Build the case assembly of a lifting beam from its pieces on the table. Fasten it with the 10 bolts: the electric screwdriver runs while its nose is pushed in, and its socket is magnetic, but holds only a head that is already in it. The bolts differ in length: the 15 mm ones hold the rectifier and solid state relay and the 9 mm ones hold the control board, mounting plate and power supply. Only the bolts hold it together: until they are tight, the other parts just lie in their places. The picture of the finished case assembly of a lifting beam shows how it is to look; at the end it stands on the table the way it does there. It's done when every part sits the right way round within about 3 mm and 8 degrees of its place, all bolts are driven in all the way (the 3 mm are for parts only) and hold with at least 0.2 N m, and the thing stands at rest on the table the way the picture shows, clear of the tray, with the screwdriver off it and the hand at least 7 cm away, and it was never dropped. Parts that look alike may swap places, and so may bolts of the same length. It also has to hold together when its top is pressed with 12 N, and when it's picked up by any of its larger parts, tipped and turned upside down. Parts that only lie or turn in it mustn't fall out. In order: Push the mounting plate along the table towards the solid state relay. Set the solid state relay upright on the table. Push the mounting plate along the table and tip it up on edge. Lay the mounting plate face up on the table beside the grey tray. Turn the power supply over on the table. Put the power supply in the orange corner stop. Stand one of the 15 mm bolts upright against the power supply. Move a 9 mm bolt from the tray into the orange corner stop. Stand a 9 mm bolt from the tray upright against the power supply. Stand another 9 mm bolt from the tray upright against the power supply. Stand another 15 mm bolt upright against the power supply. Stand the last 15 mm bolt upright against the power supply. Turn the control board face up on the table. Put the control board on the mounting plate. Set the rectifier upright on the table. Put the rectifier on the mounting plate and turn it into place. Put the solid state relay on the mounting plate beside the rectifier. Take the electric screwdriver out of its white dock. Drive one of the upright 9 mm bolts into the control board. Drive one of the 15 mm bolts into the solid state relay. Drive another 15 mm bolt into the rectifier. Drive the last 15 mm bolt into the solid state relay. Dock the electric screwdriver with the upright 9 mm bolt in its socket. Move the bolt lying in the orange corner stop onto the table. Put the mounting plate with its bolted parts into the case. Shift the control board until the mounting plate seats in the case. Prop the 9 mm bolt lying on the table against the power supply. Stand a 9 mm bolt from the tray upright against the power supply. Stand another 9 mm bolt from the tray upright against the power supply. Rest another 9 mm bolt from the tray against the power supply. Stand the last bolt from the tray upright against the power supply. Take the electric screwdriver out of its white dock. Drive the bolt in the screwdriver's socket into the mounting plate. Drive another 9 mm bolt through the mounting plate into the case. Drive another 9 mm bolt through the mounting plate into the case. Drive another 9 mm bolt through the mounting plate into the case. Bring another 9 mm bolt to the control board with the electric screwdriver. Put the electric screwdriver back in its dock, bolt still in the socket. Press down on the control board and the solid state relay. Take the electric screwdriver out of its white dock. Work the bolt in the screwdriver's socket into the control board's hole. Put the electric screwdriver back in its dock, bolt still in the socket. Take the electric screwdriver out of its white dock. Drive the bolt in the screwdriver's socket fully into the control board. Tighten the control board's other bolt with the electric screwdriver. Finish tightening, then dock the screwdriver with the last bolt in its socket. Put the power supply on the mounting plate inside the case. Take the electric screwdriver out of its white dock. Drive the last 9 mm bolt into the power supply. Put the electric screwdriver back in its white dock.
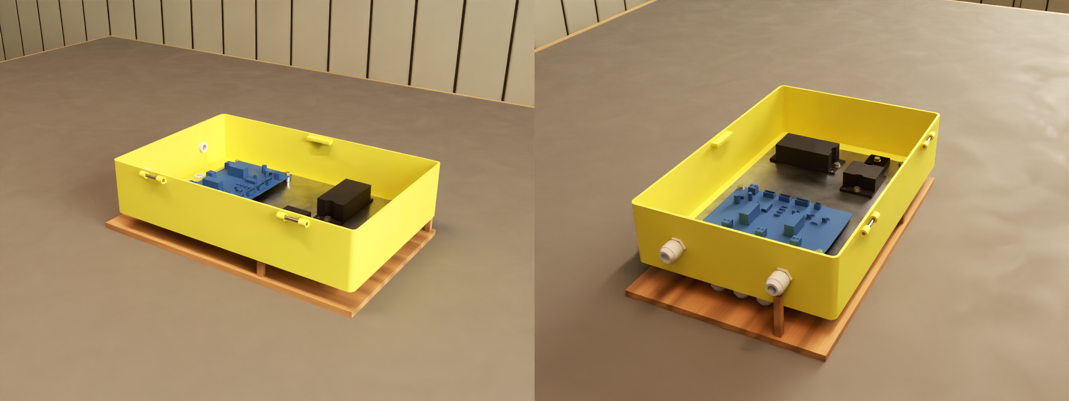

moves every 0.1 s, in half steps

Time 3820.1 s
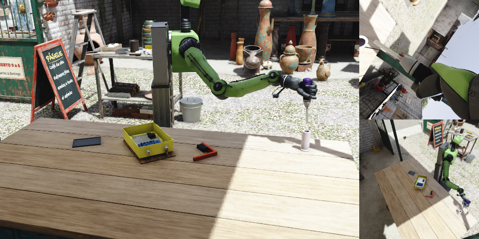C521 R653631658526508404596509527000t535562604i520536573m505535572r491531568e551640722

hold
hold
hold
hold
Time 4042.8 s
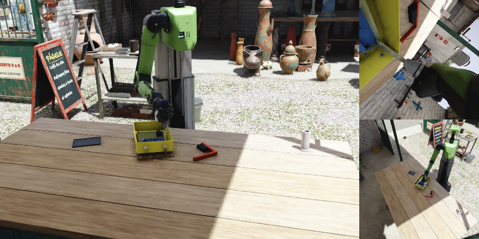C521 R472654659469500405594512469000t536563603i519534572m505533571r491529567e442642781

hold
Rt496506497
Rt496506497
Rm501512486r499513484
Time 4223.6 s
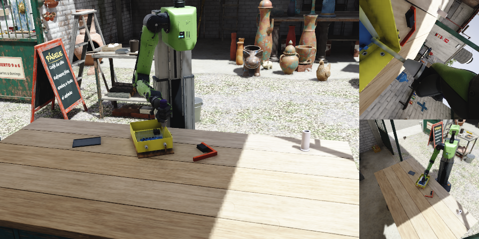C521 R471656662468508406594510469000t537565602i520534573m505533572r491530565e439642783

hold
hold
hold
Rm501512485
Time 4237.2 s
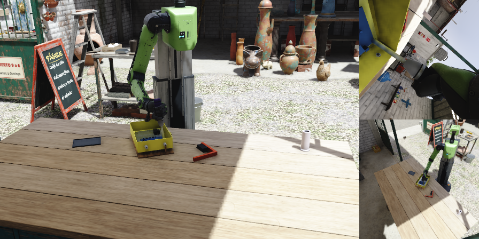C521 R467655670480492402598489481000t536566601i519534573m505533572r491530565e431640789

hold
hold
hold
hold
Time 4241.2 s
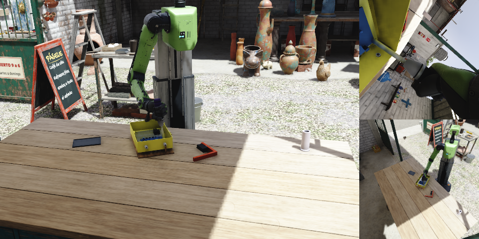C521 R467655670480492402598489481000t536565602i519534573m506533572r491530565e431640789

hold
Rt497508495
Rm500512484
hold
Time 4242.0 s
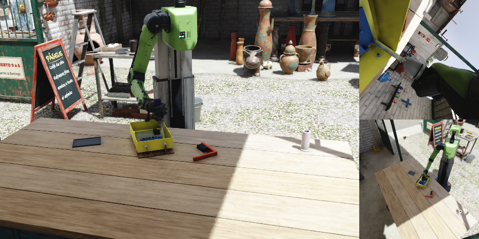C521 R467655670480492402598489481000t536565602i519534573m505533572r491530565e431640789

hold
hold
hold
hold
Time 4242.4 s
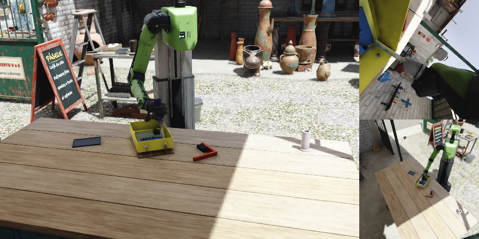C521 R467656670480492402598489481000t536565602i519534573m505533572r491530565e431640789

Rt498508495
hold
hold
hold
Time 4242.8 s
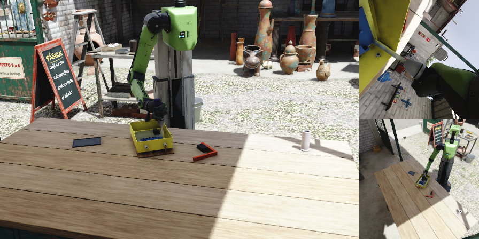C521 R467656670480492402598489481000t537565602i519534573m505533572r491530565e431640789

hold
hold
hold
hold
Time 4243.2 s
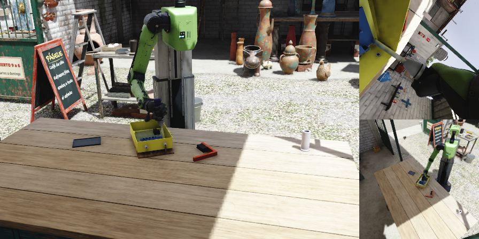C521 R467656670480492402598489481000t537565602i520534573m505533572r491530565e431640789

Rt497507496
hold
hold
hold
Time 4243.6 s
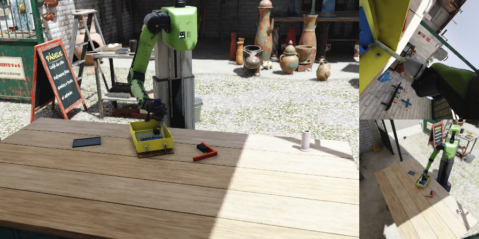C521 R467656670480492402598489481000t537565602i520534573m505533572r491530565e431640789

hold
hold
hold
hold
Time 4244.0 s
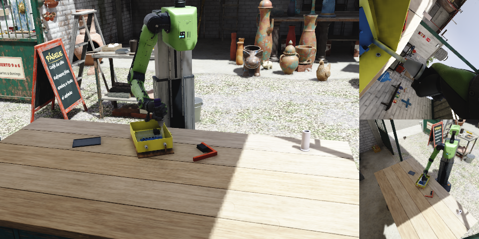C521 R467656670480492402598489481000t537565602i520534573m505533572r491530565e431640789

hold
hold
hold
hold
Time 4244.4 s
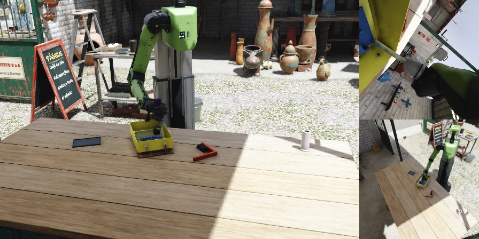C521 R467656670480492402598489481000t537565602i520534573m505533572r491530565e431640789

hold
hold
hold
hold
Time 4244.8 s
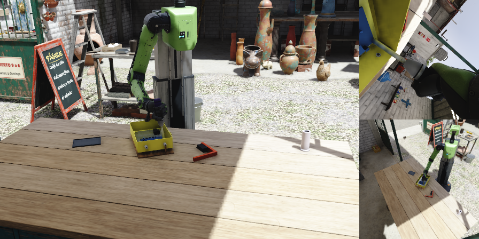C521 R467656670480492402598489481000t537565602i520534573m505533572r491530565e431640789

hold
hold
hold
hold
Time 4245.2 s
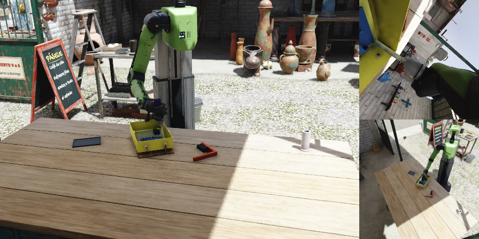C521 R467656670480492402598489481000t537565602i520534573m505533572r491530565e431640789

hold
hold
hold
hold
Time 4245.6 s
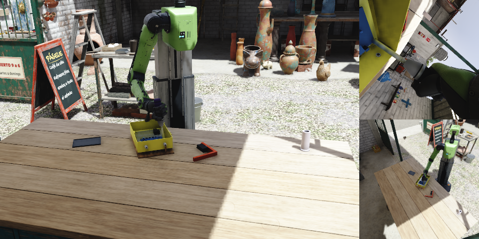C521 R467656670480492402598489481000t537565602i520534573m505533572r491530565e431640789

hold
Rm500512485
hold
hold
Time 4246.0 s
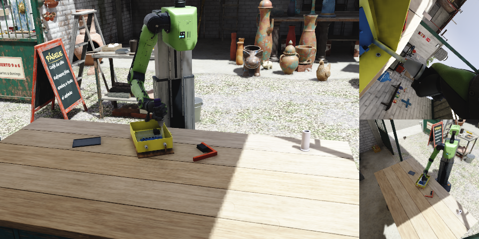C521 R467656670480492402598489481000t537565602i520534573m505533572r491530565e431640789

Rr500512484
hold
hold
hold
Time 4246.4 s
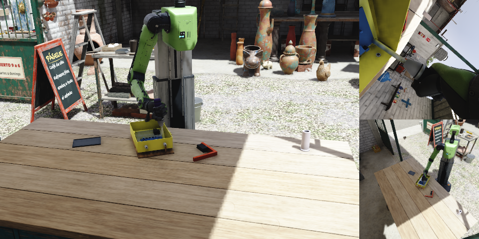C521 R467656670480492402598489481000t537565602i520534573m505533572r491530565e431640789

hold
hold
hold
hold
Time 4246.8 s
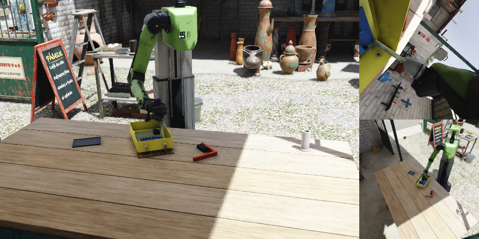C521 R467656670480492402598489481000t537565602i520534573m505533572r491530565e431640789

hold
hold
hold
hold
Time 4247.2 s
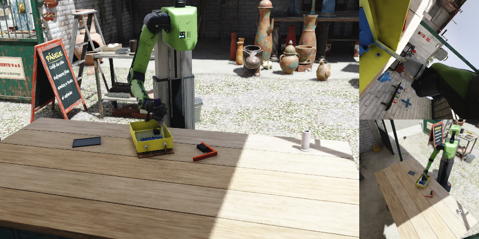C521 R467656670480492402598489481000t537565602i520534573m505533572r491530565e431640789

hold
hold
hold
hold
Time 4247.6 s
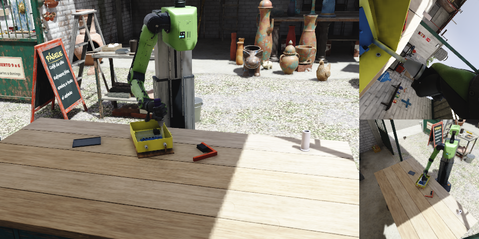C521 R467656670480492402598489481000t537565602i520534573m505533572r491530565e431640789

Rr499512484
hold
hold
hold
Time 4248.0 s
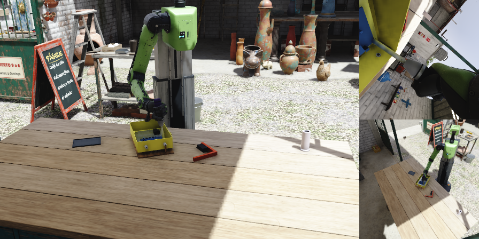C521 R467656670480492402598489481000t537565602i520534573m505533572r491530565e431640789

hold
hold
hold
hold
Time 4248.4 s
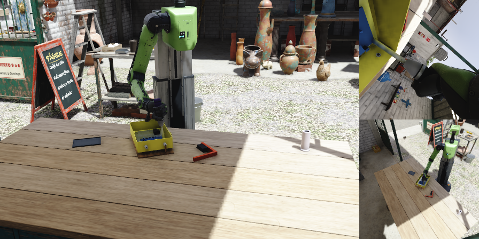C521 R467656670480492402598489481000t537565602i520534573m505533572r491530565e431640789

hold
hold
hold
Rt496508495
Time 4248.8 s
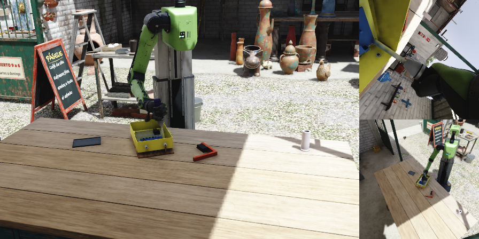C521 R467656670480492402598489481000t537565602i520534573m505533572r491530565e431640789

Rm500512484
hold
hold
hold
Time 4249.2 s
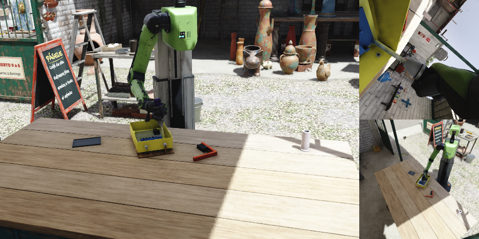C521 R467656670480492402598489481000t536565602i519534573m505533572r491530565e431640789

hold
hold
hold
Rt497507496
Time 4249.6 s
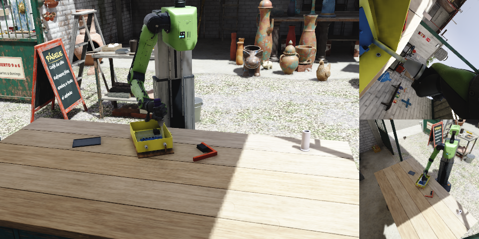C521 R467656670480492402598489481000t536565602i519534573m505533572r491530565e431640789

hold
Rm501512484
hold
hold
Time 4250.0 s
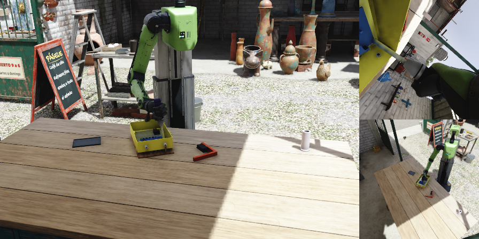C521 R467656670480492402598489481000t536565602i519534573m506533572r491530565e431640789

Rt498507495
hold
hold
hold
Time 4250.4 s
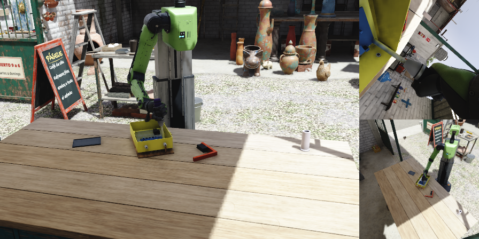C521 R467656670480492402598489481000t537566601i520534573m506533572r491530565e431640789

hold
hold
hold
Rt497507497
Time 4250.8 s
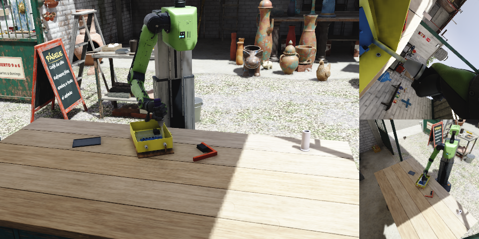C521 R467656670480492402598489481000t537566601i520534573m506533572r491530565e431640789

hold
Rm500512485
hold
hold
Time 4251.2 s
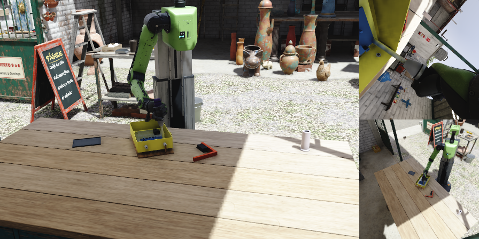C521 R467656670480492402598489481000t537565603i520534573m506533572r491530565e431640789

hold
Rt497508495
hold
hold
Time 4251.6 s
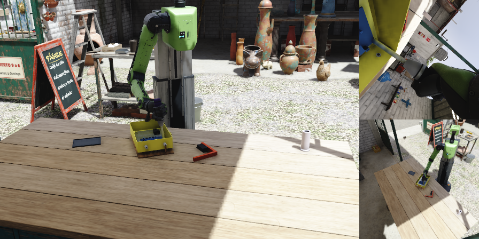C521 R467656670480492402598489481000t537565603i520534573m506533572r491530565e431640789

hold
hold
Rt497508495
hold
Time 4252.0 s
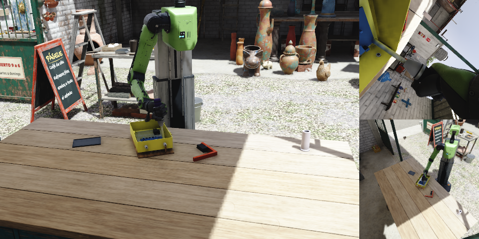C521 R467656670480492402598489481000t537565602i520534573m506533572r491530565e431640789

hold
hold
hold
hold
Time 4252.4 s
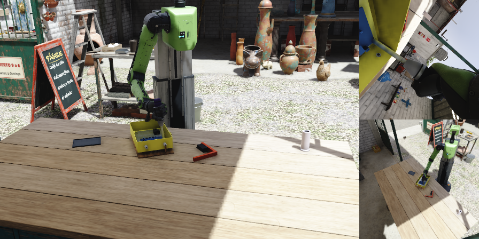C521 R467656670480492402598489481000t537565602i520534573m506533572r491530565e431640789

hold
hold
hold
Rt497508494
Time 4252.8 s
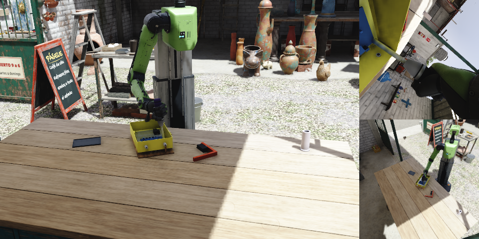C521 R467656670480492402598489481000t537565602i520534573m506533572r491530565e431640789

Rm499512484
hold
hold
Rt497507496
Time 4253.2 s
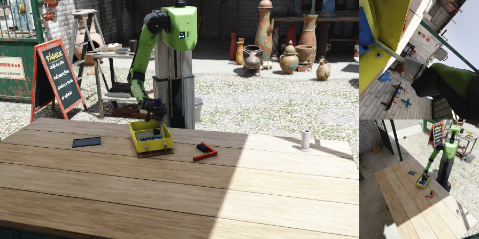C521 R467656670480492402598489481000t537566601i520534573m505533572r491530565e431640789

hold
hold
Rm501512485
hold
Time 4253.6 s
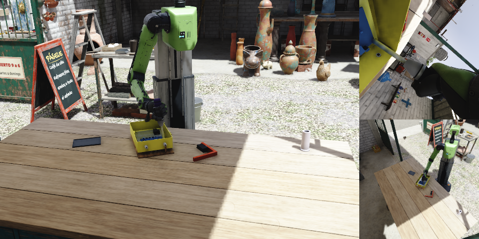C521 R467656670480492402598489481000t537566601i520534573m505533572r491530565e431640789

hold
Rt497507496
hold
hold
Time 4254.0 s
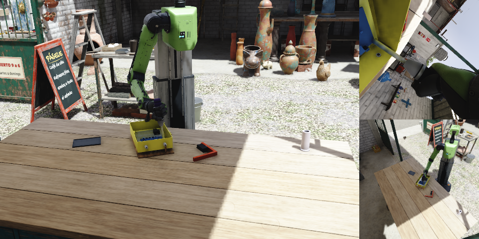C521 R467656670480492402598489481000t537565601i520534573m506533572r491530565e431640789

hold
hold
hold
hold
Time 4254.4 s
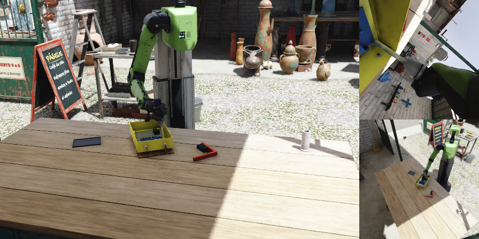C521 R467656670480492402598489481000t537565601i520534573m506533572r491530565e431640789

hold
hold
hold
hold
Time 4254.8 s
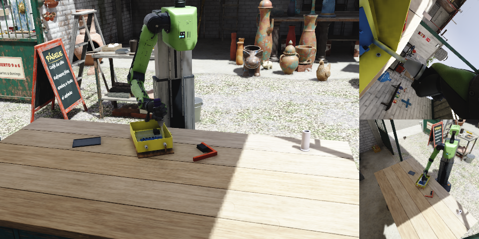C521 R467656670480492402598489481000t537565601i520534573m506533572r491530565e431640789

hold
hold
R493520512495498498500
R494518507498500501500
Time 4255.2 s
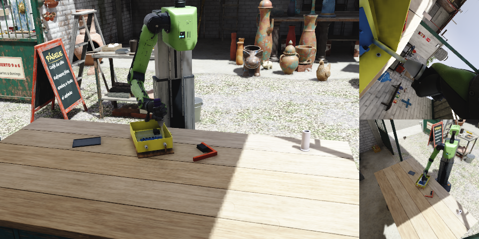C521 R467656670480493402598490481000t537565601i520534573m506533572r491530565e431640789

R499516503501502502500
R502514499502502504500
R503512496503502505500m500512485
R506512493503504507500r499513486
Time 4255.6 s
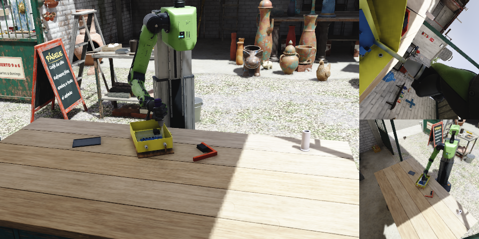C521 R467656669477497403597493477000t537566601i520534573m506533571r491529564e432640789

R508510489505504506500i502511482
R510510489506506508500t497507496
R511510486507506510500
R514510482509506509500m499512485
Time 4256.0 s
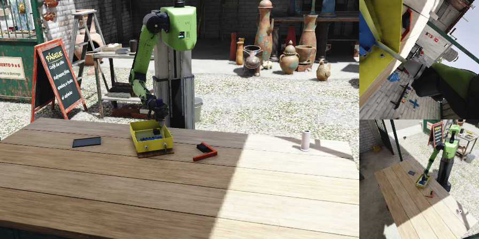C521 R468656667474501403597499474000t537566601i519534572m506533571r491529564e434641788

R513510481509506509500
R513508481510506511500r498514487
R514510478509506509500
R510510480509504509500r498514488
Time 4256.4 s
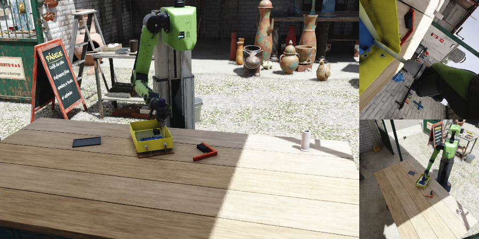C521 R470657665470505405595505471000t537566601i519534572m505533571r491529564e437642786

R506510490
hold
Rr499514488
R505508496m500512486
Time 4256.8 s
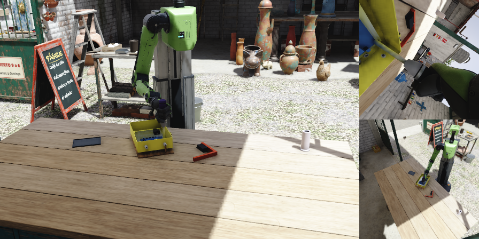C521 R470657664469507405595508470000t537566601i519534573m505533571r491529565e438642785

hold
Rt498506497
hold
hold
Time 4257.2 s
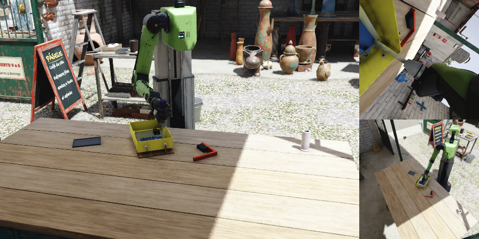C521 R470657664469507405595508470000t537565602i519534573m505533572r491530565e438642785

R505504496r499514488
R505500496m501512485
R502496495
R500496496t497507496
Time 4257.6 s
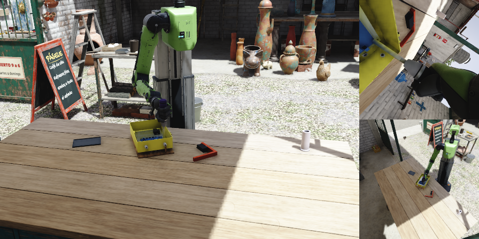C521 R470656664469507405595508470000t537565602i519534573m506533572r491530565e438642785

hold
Rr498514489
hold
hold
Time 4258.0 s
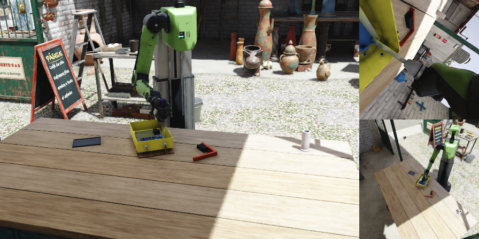C521 R470656664469506405595508470000t537565602i519534573m506533572r491530565e438642785

Rm500512486
Ri503510482
hold
hold
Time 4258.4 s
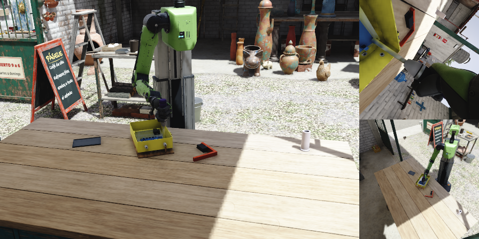C521 R470656664469506405595508470000t537565602i520534573m506533572r491530566e438642785

Rm499512485
hold
hold
hold
